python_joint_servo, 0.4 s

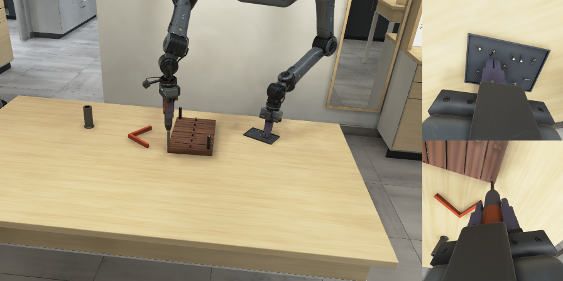R joints 74 5 -124 31 -56 20 -10, 613 -202 185, -1 1 -100, 69 72 0, 34. L joints -20 12 -27 89 6 -55 14, 279 147 18, 21 -4 -98, -18 -98 0, 2. Torso joints 636. Base. Camera 1960 490 893, -82 -30 -48, -38 93 6
right.servo_j([1.283, 0.095, -2.168, 0.533, -0.979, 0.354, -0.174])
right.gripper.move(0.034)
left.servo_j([-0.349, 0.203, -0.471, 1.561, 0.102, -0.958, 0.237])
left.gripper.move(0.002)
torso.move(0.636)
base.move(0.000, 0.000, 0.000)

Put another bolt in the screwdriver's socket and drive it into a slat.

right.servo_j([1.283, 0.110, -2.155, 0.560, -0.972, 0.330, -0.169])
right.gripper.move(0.000)
left.servo_j([-0.358, 0.199, -0.449, 1.595, 0.085, -0.988, 0.242])
left.gripper.move(0.000)
